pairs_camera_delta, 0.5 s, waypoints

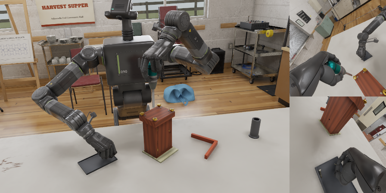R -164 276 1013, 12 92 37, 94 2 -34, 0, tips 18 40 105, 19 53 107, 7 45 63, -10 43 56, -22 42 51. L 30 -74 852, 2 93 37, 79 -24 56, 26, tips 15 -27 124, 23 -68 125, 6 -69 125, -10 -43 56, -22 -42 51. Base. Camera 654, -5 -92 -40

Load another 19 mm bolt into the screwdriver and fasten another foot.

R: position x=+0 y=+9 z=+4 rotation rx=-0.2 ry=-2.8 rz=-1.2 thumb thumb_x=+1 thumb_y=+5 thumb_z=-2 index index_x=+1 index_y=-5 index_z=-3 middle middle_x=+0 middle_y=+0 middle_z=+1 ring ring_x=+0 ring_y=+0 ring_z=+0 little little_x=+1 little_y=-1 little_z=+0 | L: position x=+0 y=-1 z=+0 rotation rx=+0.0 ry=+0.0 rz=+0.1 grip=-15 thumb thumb_x=+3 thumb_y=-26 thumb_z=-9 index index_x=-2 index_y=+13 index_z=-4 middle middle_x=+0 middle_y=+14 middle_z=-5 ring ring_x=-1 ring_y=+1 ring_z=+0 little little_x=+0 little_y=+0 little_z=+0 | base forward=+0 left=+0 turn_left=+0.0
